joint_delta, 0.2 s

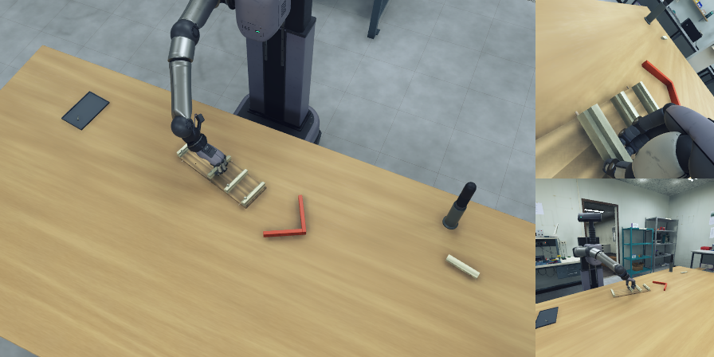R joints 101 -6 30 44 11 -50 -84, 582 98 32, -1 2 -100, 5 100 2, 8, tips 12 29 104, 17 51 105, 3 49 105, -11 46 102. Torso joints 681. Base. Camera 1406 688 1552, -48 -24 -85, -43 90 -1

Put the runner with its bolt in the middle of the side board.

R496500500499500502498492t499509498i501496499m501497498r501499500 B500500500
